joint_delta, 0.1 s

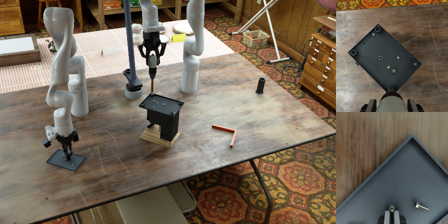R joints -19 36 4 120 -6 24 -62, 413 -469 28, 0 0 -100, -100 -2 0, 2. L joints 56 9 -10 86 17 77 116, 313 -20 383, 30 -3 -95, -9 -100 0, 36. Camera 1738 -633 1211, -73 36 -58, 41 91 5

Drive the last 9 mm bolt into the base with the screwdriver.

R500500500500500500500498 L499501500510502489496464
